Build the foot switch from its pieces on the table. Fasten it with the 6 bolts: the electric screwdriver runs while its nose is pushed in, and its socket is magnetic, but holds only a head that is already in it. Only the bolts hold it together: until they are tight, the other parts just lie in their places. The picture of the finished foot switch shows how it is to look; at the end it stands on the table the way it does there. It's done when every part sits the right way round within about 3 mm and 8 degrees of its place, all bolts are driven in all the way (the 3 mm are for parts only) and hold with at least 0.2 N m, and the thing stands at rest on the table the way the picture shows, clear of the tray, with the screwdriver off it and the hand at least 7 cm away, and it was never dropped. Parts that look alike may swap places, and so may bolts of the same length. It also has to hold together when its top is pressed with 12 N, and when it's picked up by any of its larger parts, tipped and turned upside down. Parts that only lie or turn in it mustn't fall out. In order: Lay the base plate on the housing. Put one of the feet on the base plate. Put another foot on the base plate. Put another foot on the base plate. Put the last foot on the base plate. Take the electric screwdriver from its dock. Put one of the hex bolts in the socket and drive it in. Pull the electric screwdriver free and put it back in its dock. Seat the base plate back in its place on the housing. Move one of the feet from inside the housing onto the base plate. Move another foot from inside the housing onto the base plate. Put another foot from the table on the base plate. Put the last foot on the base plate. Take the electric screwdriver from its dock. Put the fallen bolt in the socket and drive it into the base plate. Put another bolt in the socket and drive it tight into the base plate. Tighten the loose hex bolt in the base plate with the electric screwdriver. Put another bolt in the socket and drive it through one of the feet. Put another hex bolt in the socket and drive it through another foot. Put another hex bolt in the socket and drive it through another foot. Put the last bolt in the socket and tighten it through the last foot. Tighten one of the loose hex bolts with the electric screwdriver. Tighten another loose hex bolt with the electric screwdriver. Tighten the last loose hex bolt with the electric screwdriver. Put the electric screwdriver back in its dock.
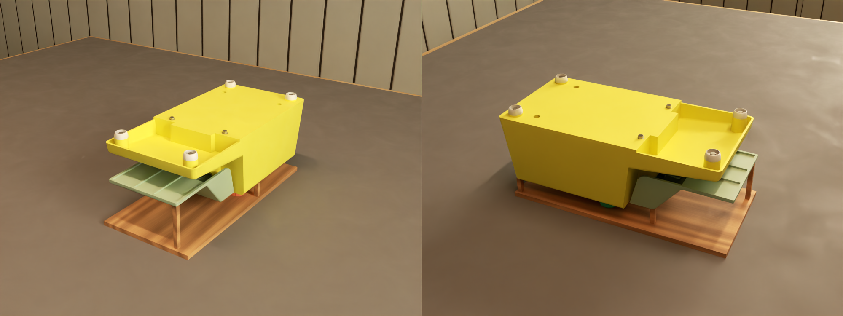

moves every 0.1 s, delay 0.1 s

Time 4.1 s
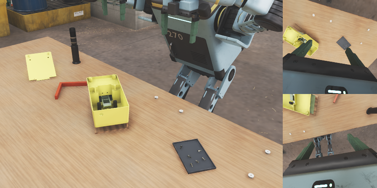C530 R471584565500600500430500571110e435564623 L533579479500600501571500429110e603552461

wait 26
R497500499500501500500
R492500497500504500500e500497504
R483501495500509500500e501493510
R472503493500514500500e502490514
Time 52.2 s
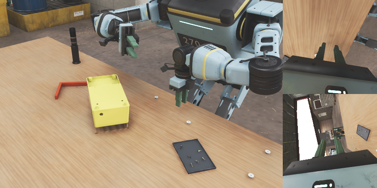C530 R497590476533508406493600506028e452598599 L543655493501600500571499571028e595593437

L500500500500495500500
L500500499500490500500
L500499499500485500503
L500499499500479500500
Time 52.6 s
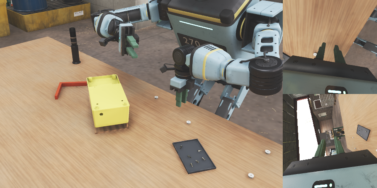C530 R497590476533508406493600506028e452598599 L543655493501600500563499578028e595593437

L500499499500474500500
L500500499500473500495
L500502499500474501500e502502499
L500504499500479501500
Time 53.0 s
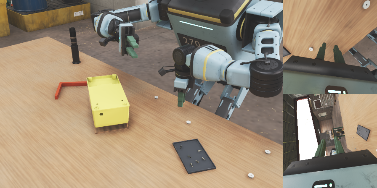C530 R497590476533508406493600506028e452598599 L543655493501600500530500595026e596595437

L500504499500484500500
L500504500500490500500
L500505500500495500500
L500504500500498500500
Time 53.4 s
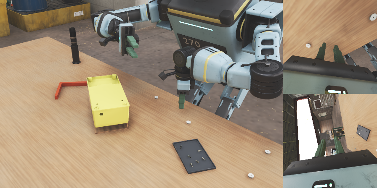C530 R497590476533508406493600506028e451598599 L543657492500600500509500600026e597596437

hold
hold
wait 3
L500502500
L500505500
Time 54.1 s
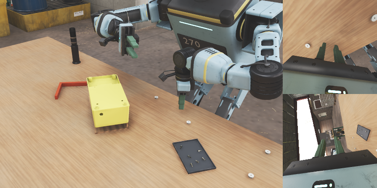C530 R497590476533508406493600506028e451598599 L543657492500600500508500600026e597597437

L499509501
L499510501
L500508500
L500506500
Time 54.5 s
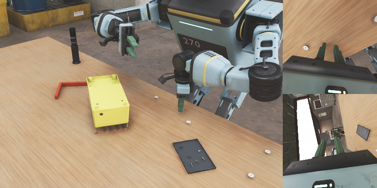C530 R497590476533508406493600506028e451598599 L543661493500600500508500600026e596599437

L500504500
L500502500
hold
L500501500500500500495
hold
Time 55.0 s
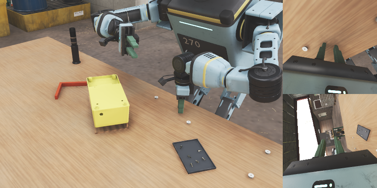C530 R497590476533508406493600506028e451598599 L543662493500600500508500600026e596600437

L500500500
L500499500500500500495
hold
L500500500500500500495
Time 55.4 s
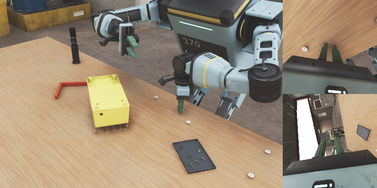C530 R497590476533508406493600506028e451598599 L543662493500600500508500600016e596600437

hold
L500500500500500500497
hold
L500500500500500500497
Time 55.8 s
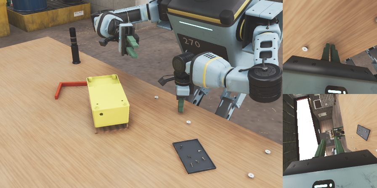C530 R497590476533508406493600506028e451598599 L543662493500600500508500600006e596600437

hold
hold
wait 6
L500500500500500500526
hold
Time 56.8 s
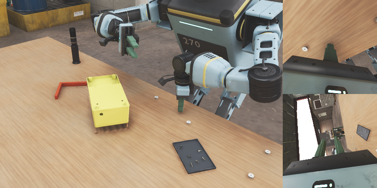C530 R497590476533508406493600506028e451598599 L543662493500600500508500600000e596600437

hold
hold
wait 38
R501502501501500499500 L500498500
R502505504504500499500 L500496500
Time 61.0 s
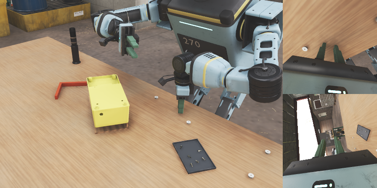C530 R497590476533508406493600506028e451598599 L543662493500600500508500600026e596600437

R504510508509501498500e499493504 L498490499501502502500
R508516512514502496500 L496484499501505504500
R511522516518503494500 L493478498502510508500
R512527519522504493500 L490474497502515511500
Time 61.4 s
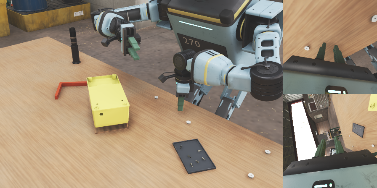C530 R499594479532518407497598519028e451596600 L542658492497600501511499599026e598598437

R513529521525505493500e498489499 L487470495502519515500
R514530522525507493500 L485469494502521518500
R514530523525508493500 L483469492501522519500e527488494
R514530523525509494500 L481469491499523520500
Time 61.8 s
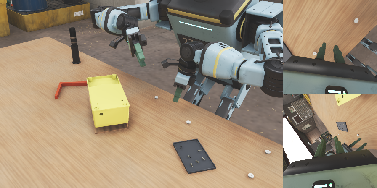C530 R504607488528546416511586550028e451594600 L537646491477597508537501593026e606593434

R513529523525510495500 L481470491498522520500
R513529524524511496500 L481471491497521521500
R512529524524512497500e502493480 L480470490495520522500
R512530523524513497500 L480470490493519522505e520496499
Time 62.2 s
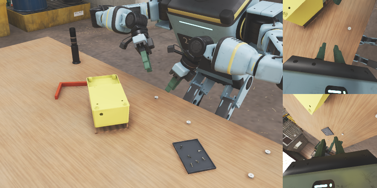C530 R510619498522572434527561575028e451591595 L528632487453587517563519575026e617590432

R512530522523513498500 L480470490492518522500
R510530522523514500500 L478470490491517523497
R509531522523515501500 L478472491490516523500
R510530522522516502500 L479471490489515524500
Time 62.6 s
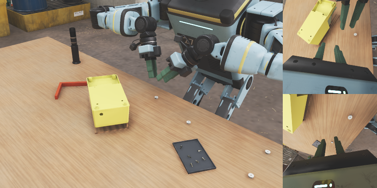C530 R515633508513590459545532583028e453590585 L519619483432570524569549553028e624589432

R509530521521515503500 L479470491488514525500
R508530519519514504500 L478470492488512525500
R506528515516512503500e510507479 L477471493487510524500e498502500
R505524511512510503500 L476472494486509525500
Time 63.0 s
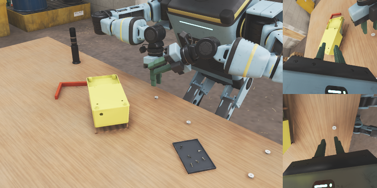C530 R519646517503599486563508577028e457593573 L510607479417546530554579528028e626591432

R503518507508506502500 L475473497485508525500
R502512504504503501500 L475475500486506523500
R501506501 L477479503488504520500
L480485506491502516500
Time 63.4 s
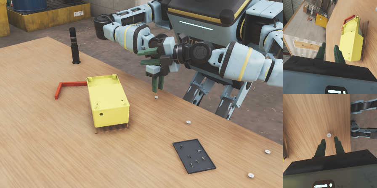C530 R520654520500600499571501571028e460596568 L499595477408521533524597504028e621593432

L485491506494501510500
L490496505497501505500
L495498503
L498500501
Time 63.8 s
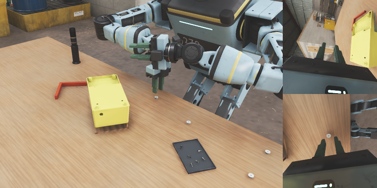C530 R520655520500600499571501570028e460596568 L492590480407509535507600494028e615597433

hold
hold
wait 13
R499503500
R498506501
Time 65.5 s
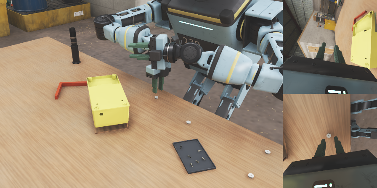C530 R520655520500600499571501570028e460596568 L492590480407509535507600494028e614598433

R497511501
R497515500
R497516500
R499513500
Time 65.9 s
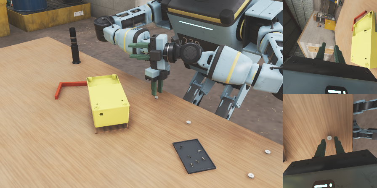C530 R519659520500600499571501570028e460599569 L492590480407509535507600494028e614598433

R500508500
R500504500
R500503500
hold
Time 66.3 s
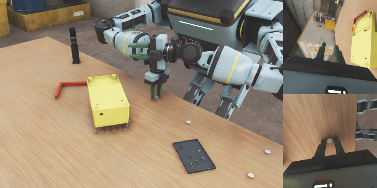C530 R519663520500600499571501571028e460601570 L492590480407509535507600494028e614598433

R500500500
R500499500500500500495
hold
R500500500500500500495
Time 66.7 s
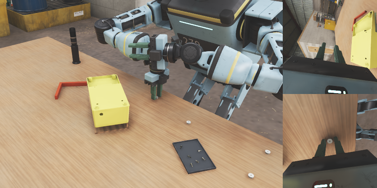C530 R519663520500600499571501570023e460601570 L492590480407509535507600494028e614598433

hold
R500500500500500500495
hold
hold
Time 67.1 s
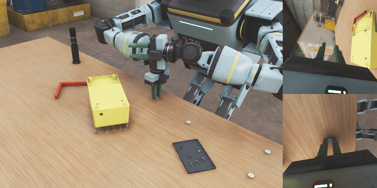C530 R519663520500600499571501570016e460601570 L492590480407509535507600494028e614598433

hold
R500500500500500500495
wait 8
R500499500
R500496500
R499491499499500499500
R497484497496500496500
R495477494493500493500
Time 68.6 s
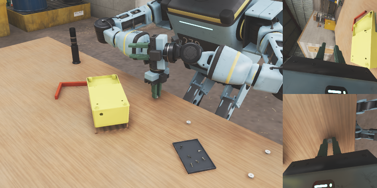C530 R519661520500600499571501571016e459600570 L492590480407509535507600494028e614598433

R492472492490500489500
R489469491487500486500
R486467490485500484500
R484466488483500483500e489496546
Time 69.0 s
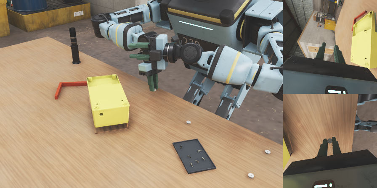C530 R516650517515598484571500570016e454597582 L492590480407509535507600494028e614598433

R483467487483500483500
R482467487483500483500
R480468487483500483500
R479468487483500483500
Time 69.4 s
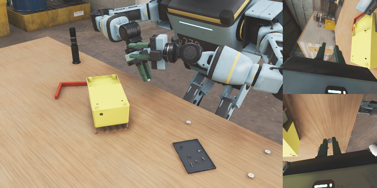C530 R508635512538584461571500571016e451597601 L492590480407509535507600494028e614598433

R479467487483501482500
R479467487483501482500
R479467486483500483500
R479467485483500483500
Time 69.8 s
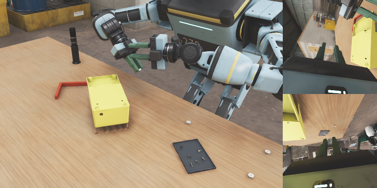C530 R499621507556559442571500570016e452601613 L492590480407509535507600494028e614598433

R480467484483500483500
R481467483483500483500e505519493
R483467481483500483500
R487468480484500483500
